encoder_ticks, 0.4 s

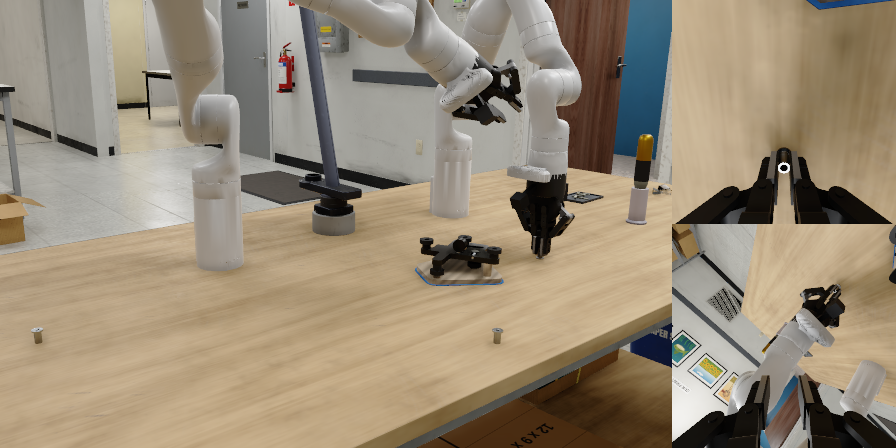R joints -33 50 -81 106 -4 27 112, 450 27 1077, 0 87 -50, -71 -35 -61, 26. L joints 25 36 9 118 -12 27 83, 424 205 794, 0 0 -100, -100 0 0, 9. Camera 1216 -934 1189, -76 59 -26, 61 79 0
1672,2620,1128,3258,1999,2352,3327,26,2336,2461,2152,3393,1911,2350,2988,9

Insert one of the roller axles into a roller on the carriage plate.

1672,2620,1128,3258,1999,2352,3327,26,2339,2448,2155,3391,1915,2363,2984,0
